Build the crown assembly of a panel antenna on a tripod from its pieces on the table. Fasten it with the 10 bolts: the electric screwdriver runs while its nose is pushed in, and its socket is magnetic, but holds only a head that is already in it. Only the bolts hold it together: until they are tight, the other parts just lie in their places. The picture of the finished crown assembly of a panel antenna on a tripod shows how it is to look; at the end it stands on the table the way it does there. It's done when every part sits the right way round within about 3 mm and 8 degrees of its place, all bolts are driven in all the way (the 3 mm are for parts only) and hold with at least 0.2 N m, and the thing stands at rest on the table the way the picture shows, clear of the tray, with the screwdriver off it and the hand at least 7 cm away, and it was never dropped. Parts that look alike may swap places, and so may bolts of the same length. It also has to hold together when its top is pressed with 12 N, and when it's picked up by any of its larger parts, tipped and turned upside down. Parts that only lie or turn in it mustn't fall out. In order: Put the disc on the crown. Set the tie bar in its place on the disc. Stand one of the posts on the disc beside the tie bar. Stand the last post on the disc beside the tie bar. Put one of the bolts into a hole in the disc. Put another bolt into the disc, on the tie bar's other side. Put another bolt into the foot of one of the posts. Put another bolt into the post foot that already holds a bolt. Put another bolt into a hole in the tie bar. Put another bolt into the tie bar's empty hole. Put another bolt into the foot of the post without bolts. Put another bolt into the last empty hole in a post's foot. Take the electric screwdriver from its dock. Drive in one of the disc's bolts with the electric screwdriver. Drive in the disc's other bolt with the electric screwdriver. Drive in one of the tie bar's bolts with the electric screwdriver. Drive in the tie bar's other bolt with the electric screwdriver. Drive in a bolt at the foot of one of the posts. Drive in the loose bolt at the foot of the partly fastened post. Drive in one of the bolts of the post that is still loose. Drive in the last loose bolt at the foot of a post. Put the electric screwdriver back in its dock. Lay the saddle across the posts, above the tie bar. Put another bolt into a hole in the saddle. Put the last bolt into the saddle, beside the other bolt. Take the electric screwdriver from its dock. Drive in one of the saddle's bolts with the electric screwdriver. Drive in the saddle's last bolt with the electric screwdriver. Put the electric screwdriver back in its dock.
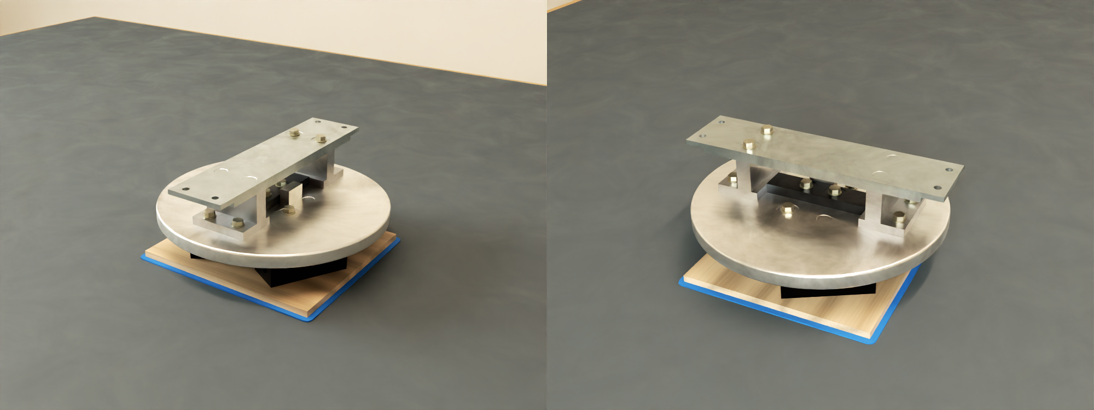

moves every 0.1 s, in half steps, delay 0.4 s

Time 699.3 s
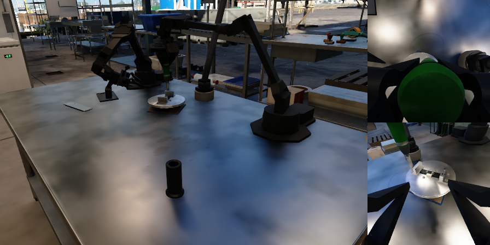C524 R452577538590543512515495401064 L477563559490595529595500532030

hold
hold
L500514498
L498496500500500500500
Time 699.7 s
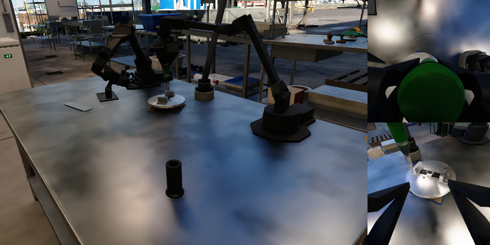C524 R452577538590543512515495401064 L477563559490595529595500532030

L497472503503500503500
L498442500506500507500
L504420499507500511500
L516410496
L530412495509500512500
L542418494510502514500
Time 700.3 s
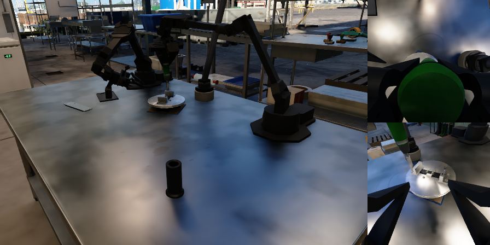C524 R452577538590543512515495401064 L477562559490595529595500532030

L550430492510502516500
L539452493510502514500
L523466493
L511468493
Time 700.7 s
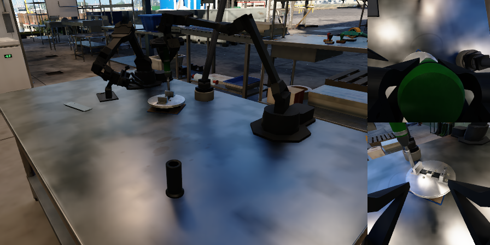C524 R452577538590543512515495401064 L479557558490595529595500532030

L505464495508500508500
hold
hold
hold
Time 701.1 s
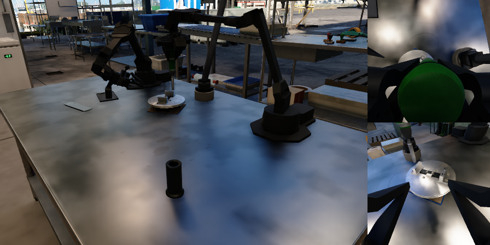C524 R452577538590543512515495401064 L484556558488595530595503531030

hold
hold
hold
hold
hold
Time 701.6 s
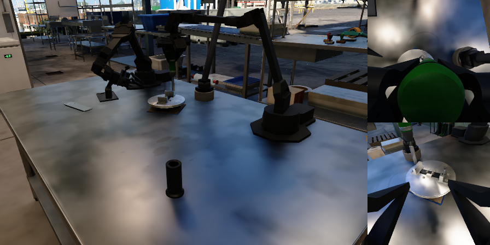C524 R452577538590543512515495401064 L484558557488595530595502531030

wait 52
L502454500
hold
L498464500506500507500
L494476499503500505500
L494484499503500503500
L492490500
L492494502502498501500
L494494501
L495492503502500501500
L495492503
hold
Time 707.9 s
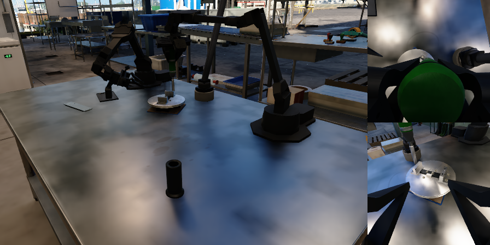C524 R452577538590543512515495401064 L484558557488595530595502531030

hold
hold
hold
hold
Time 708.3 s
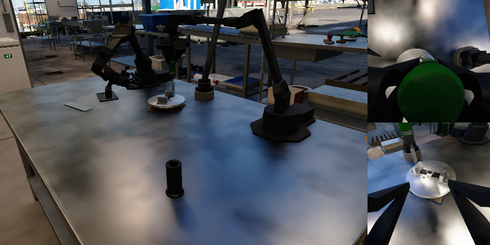C524 R452577538590543512515495401064 L484560557489595529595501531030

hold
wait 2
L496488501
hold
hold
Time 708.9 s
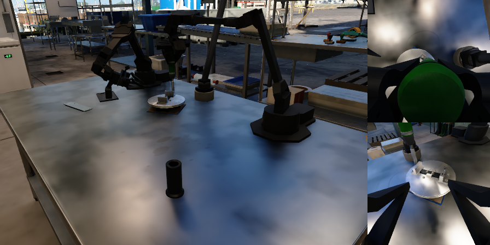C524 R452577538590543512515495401064 L484560557489595530595501531030

hold
hold
hold
hold
hold
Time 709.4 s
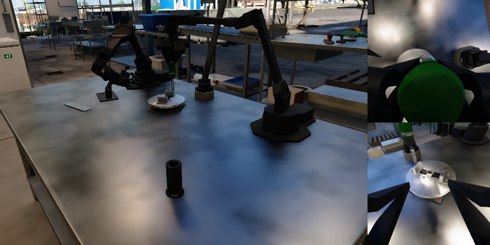C524 R452577538590543512515495401064 L483560557489595530595501531030

hold
hold
hold
hold
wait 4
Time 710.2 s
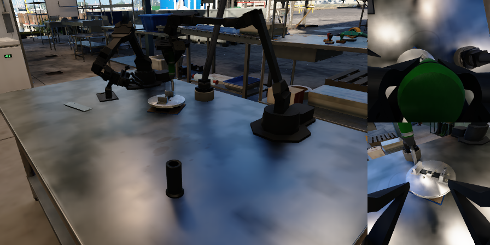C524 R452577538590543512515495401064 L483560557489595530595501531030

hold
hold
hold
hold
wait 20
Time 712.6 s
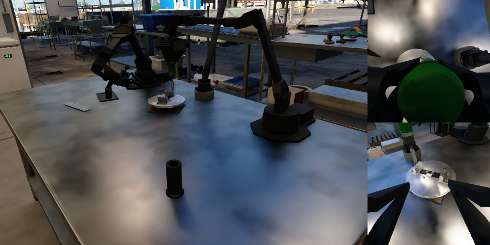C524 R452577538590543512515495401064 L483560557489595530595501531030

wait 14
L498490500500498502500
L500496498500500500500
L500500498
L500502498
L500506498498500499500
L500508498
L500510498
hold
L500508498
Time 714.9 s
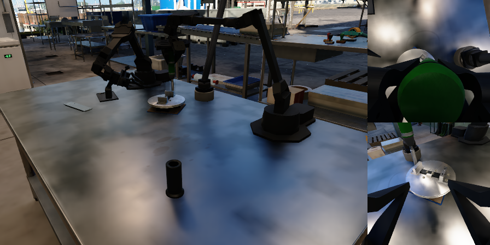C524 R452577538590543512515495401064 L483560557489595530595502530030

hold
L500510498497498497500
L499512496
hold
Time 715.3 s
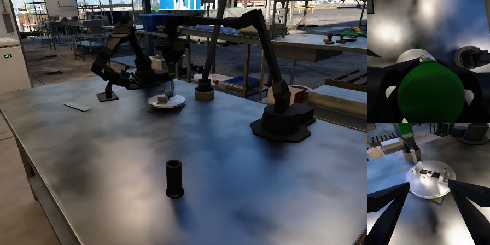C524 R452577538590543512515495401064 L483561557489595529595501530030

L501510496
L501512496
hold
hold
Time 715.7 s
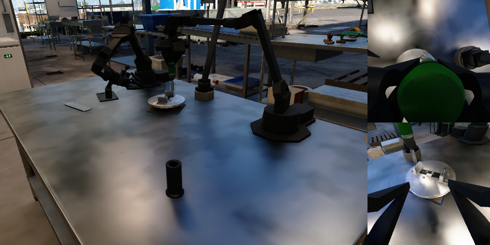C524 R452577538590543512515495401064 L483561557489595529595501530030

hold
L499514496
hold
hold
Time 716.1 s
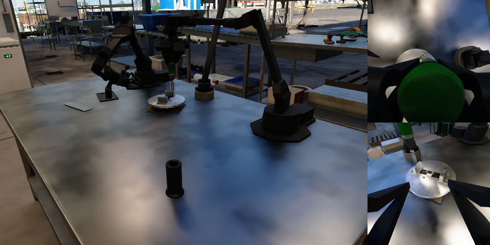C524 R452577538590543512515495401064 L483561557489595529595501530030

hold
L500514498497500497500
hold
hold
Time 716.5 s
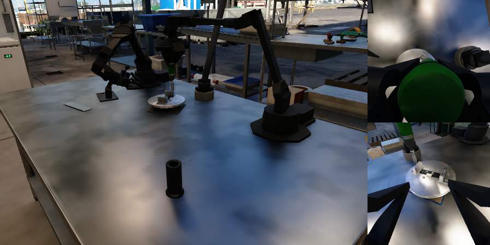C524 R452577538590543512515495401064 L483561557490595529595501530030

L499512496
hold
hold
L499512496
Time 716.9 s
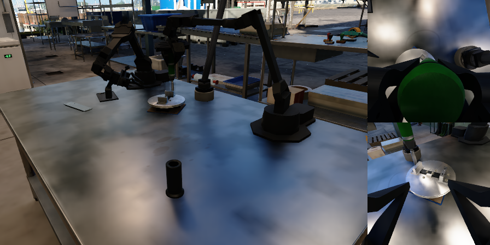C524 R452577538590543512515495401064 L483562557490595529595501530030

hold
L499512496
hold
L499514496
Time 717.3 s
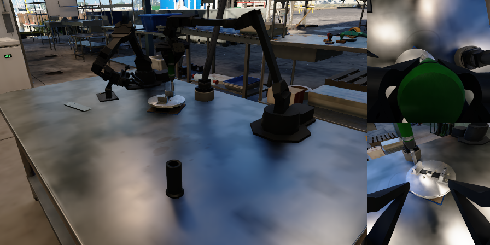C524 R452577538590543512515495401064 L483562557490595529595501530030

hold
hold
hold
hold
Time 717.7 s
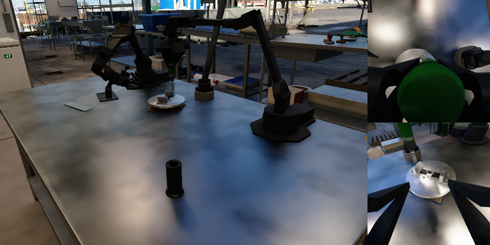C524 R452577538590543512515495401064 L483562557490595529595501530030

L500514498
hold
L500514498497498497500
L500514498
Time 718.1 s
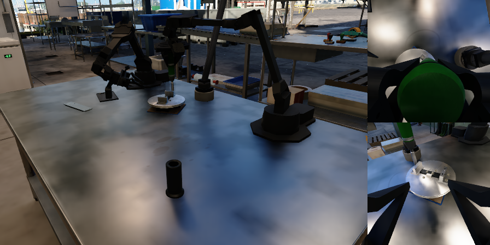C524 R452577538590543512515495401064 L483562557490595529595501530030

hold
L500514498
L502514500496504499500
hold
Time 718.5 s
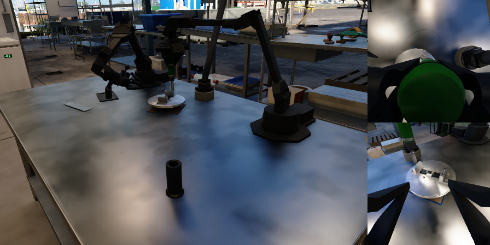C524 R452577538590543512515495401064 L483563557490595529595500530030

L502516500
hold
hold
hold
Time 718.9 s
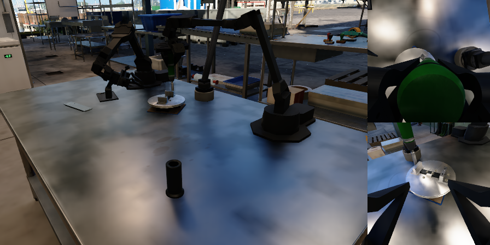C524 R452577538590543512515495401064 L483563557490595529595500532030

L500516498
hold
hold
hold
hold
hold
hold
hold
hold
hold
hold
hold
L500516498
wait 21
R495482497495502503500 L500506498
R481484498496504509500 L496484501500500502500
R463488499498510517500 L496464501503498503500
R438496498503516528500 L496454501
R416498499504522536500 L498440499506498507500
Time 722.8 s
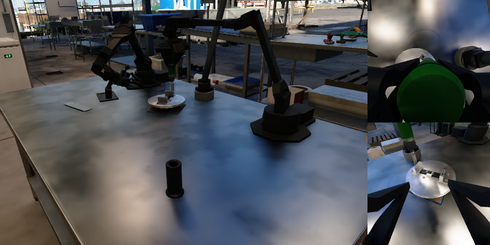C524 R452577538590543512515495401064 L483563557490595529595500531030

R403500500505524540500 L500408492509498512500
R396500504504526542500 L494392475512494516500
R395500506504526542500 L473390449512488518500
R391498509504526542500 L452400421512478518500
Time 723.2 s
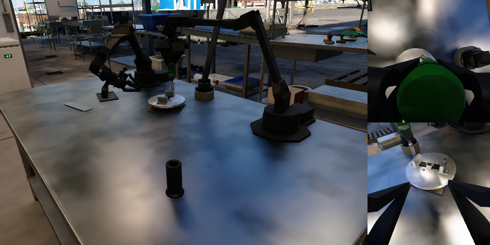C524 R447581538586551509511500401064 L483561557491596528595500531030

R389496510504526542500 L431420391508472515500
R386494515504528544500 L423436376507468513500
R383490518504528544500 L429440373505468513500
R379486520504528544500 L437442373505470513500
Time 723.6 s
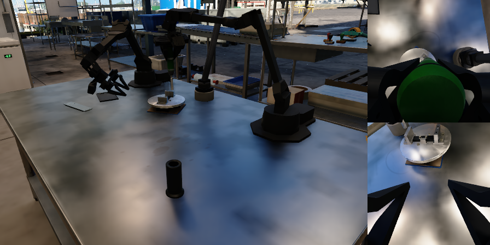C524 R430586539573568502496508400064 L482554555488595530594501534030

R376482523502528543500 L445440373505470513500
R375480526502528543500 L451436370505470513500
R374474530500528545500 L456432367503470514500
R374470534502528545500 L460436366503470514500
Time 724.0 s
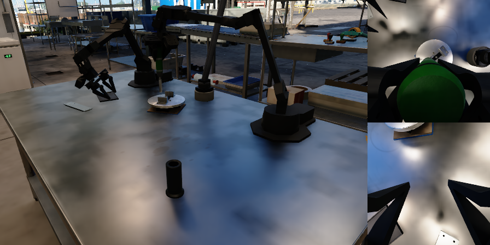C524 R413590541556583498479512403064 L469552535482595527587502550030

R375464536500528545500 L464452365502470510500
R375460538500528543500 L468464366502470508500
R378456541500526543500 L474466364501470506500
R390456540499524539500 L480466363501470506500
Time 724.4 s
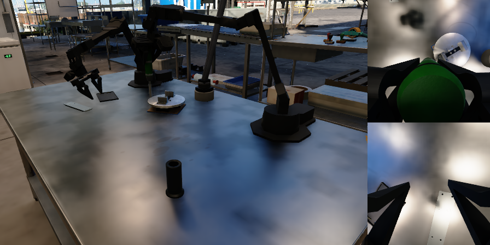C524 R393592546536593495461510408064 L461551514477595523577503564030

R413456533498518533500 L486466362501470506500
R441456520497512523500 L491468360499470506500
R467460510495506515500 L496468361500470508500
L502468362500470508500
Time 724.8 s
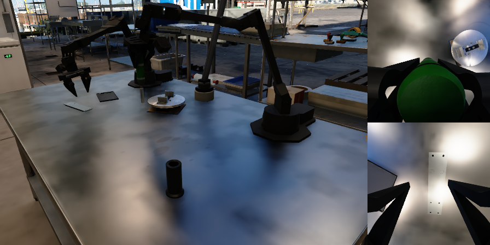C524 R374591553514599495446504416064 L456550492474595519565503576030

L508466362500470508500
L517464362500470508500
R493464496 L523464363499470506500
L529464364499470506500
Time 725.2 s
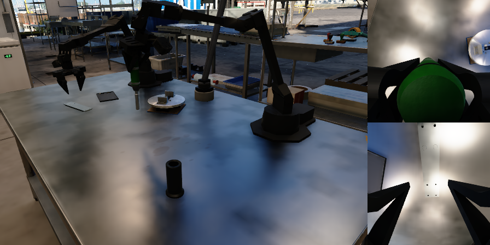C524 R365590557504600497441500420064 L455549469471595514551503586030

L534464365497470507500
L540466367497468507500
L545466370497468507500
L552466371497468507500
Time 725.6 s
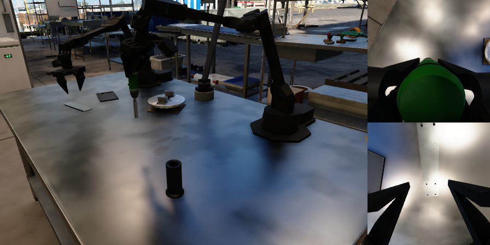C524 R365589557504600497441500420064 L458547447468594509536503593030

L556464374497470507500
L563464374497470507500
L570466379497470507500
L575468382496470507500
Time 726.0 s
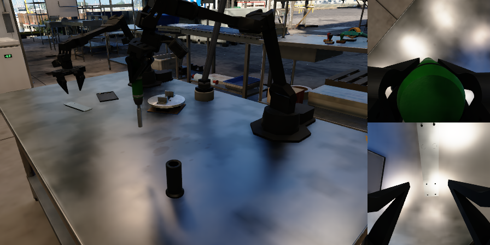C524 R365589557504600497441500420064 L465546425467594503519504598030

L578466387495470505500
L573470399495472505500
L557488419499478502500
L538504442
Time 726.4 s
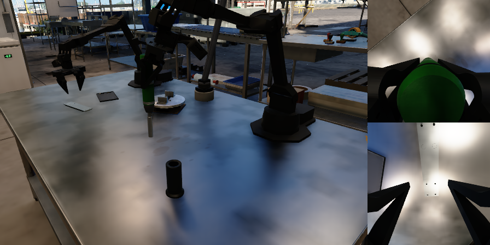C524 R365589557504600497441500420064 L476544405467594497502504600030

L520502473497494503500
L508488492493498506500
L501482504494500508500
L501468506
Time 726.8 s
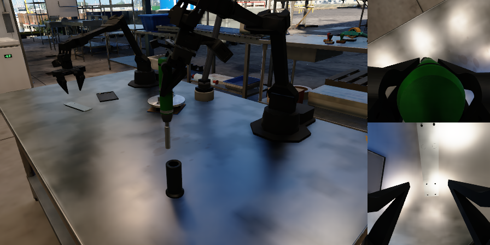C524 R365589557504600497441499420064 L487544389468595492487504599030

hold
hold
hold
hold
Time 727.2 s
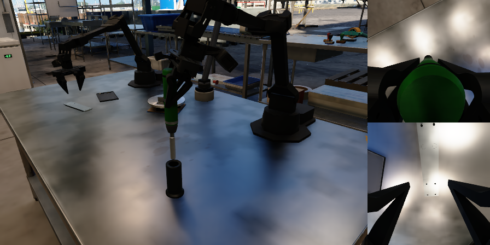C524 R365589557504600497441499420064 L489549386470595492485503599030

hold
hold
hold
hold
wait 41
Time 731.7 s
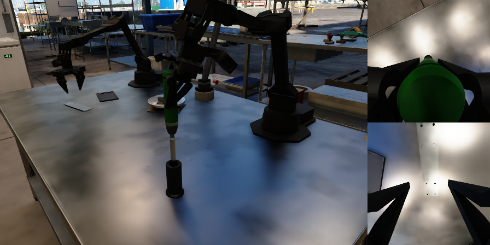C524 R365589557503600497441499420064 L489550386470595492485503599030

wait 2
R495472495 L501454506
R498492492497500503500 L501460506
R504518489499500502500 L499470506494502508500
R510544483 L500478508
R516564480 L498484509
R516558480 L498494509494502508500
R512542483499500502500 L498502509
R506524490 L497510507
R503508493 L497516505
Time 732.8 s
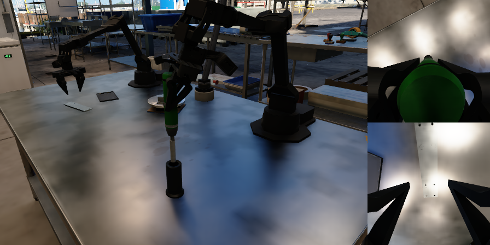C524 R365592556503600496440499420064 L489551386470595493485503599030

L497510503492502510500
L497500503
L497482503
hold
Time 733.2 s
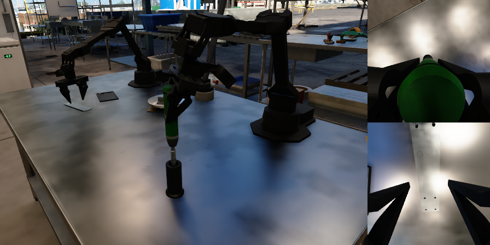C524 R367601553503600497440499420064 L489559386471595494486502599030

L497458503
hold
L497452503
hold
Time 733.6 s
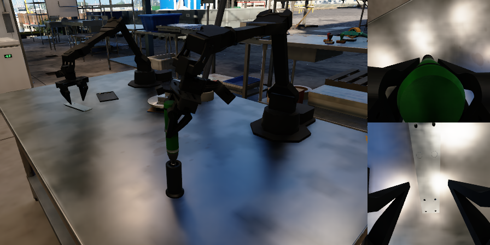C524 R367602553503600497440499420064 L489568386470595494487502599030

hold
hold
hold
hold
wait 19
